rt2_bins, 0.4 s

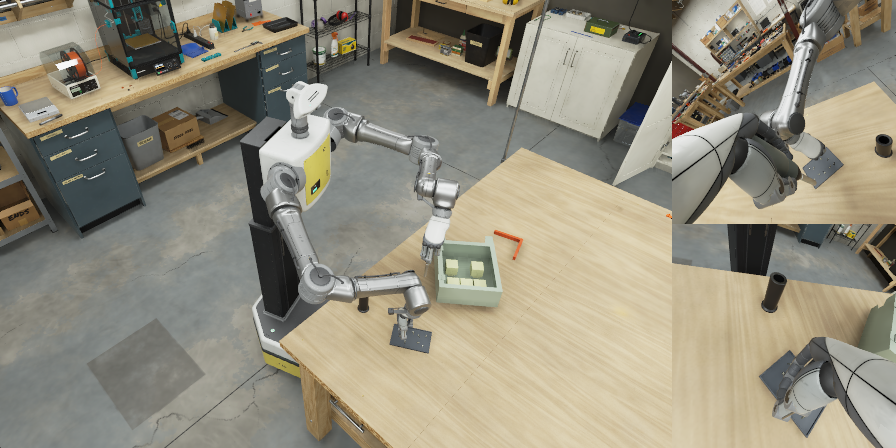R 620 -339 76, 12 -37 -92, -44 81 -38, 0, tips 19 45 122, 20 57 123, 7 48 69, -11 46 61. L 638 -180 362, 2 7 -100, -6 100 7, 22, tips 15 -30 133, 26 -69 135, 7 -69 134, -11 -46 61. Base. Camera 844 -1338 1554, -32 66 -68, 91 42 -1

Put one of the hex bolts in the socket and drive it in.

0 157 143 149 89 59 104 255 128 128 128 128 128 128 128 128 128 128 128 128 164 138 142 128 127 184 238 128 128 128 128 128 128 128 128 128 128 128 128 128 128 128
